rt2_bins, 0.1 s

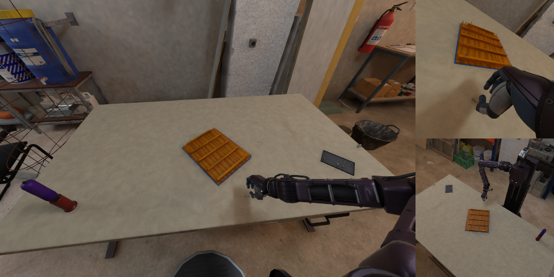R 377 -209 57, -9 23 -97, 99 7 -8, 6, tips 14 26 91, 15 53 92, 6 36 62, -8 34 56, -18 33 50. Base. Head -5 46. Camera 131 -10 645, 70 -6 -71, -9 -100 0

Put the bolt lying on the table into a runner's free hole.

0 128 128 128 127 130 142 235 128 128 128 128 128 128 128 128 128 128 128 128 128 128 128 128 128 128 128 128
